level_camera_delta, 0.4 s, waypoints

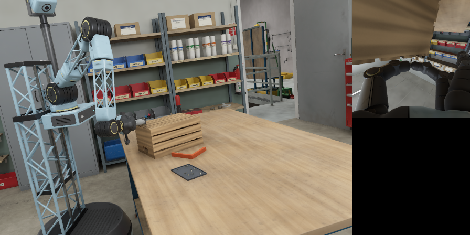R -254 310 1519, 38 14 91, -92 6 38, 0, tips 0 -13 157, 30 115 165, 0 10 160, -30 115 165. Base. Camera 1250, -3 20 98, 99 13 0

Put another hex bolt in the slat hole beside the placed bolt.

R502500499501501501500t500501500i500500500m500499500r500500500 B500500500
